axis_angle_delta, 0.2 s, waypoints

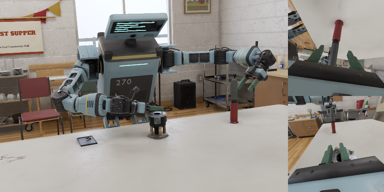R 524 20 891, 3 98 -18, 99 -1 14, 23. L 509 515 943, 4 -70 -71, 100 5 0, 75. Base. Camera 1865 -479 1247, -93 29 -20, 31 95 -5

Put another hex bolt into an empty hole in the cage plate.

right position: 0.0 -0.4 0.6
left position: 0.0 0.0 0.0
base: 0.0 0.0 0.0
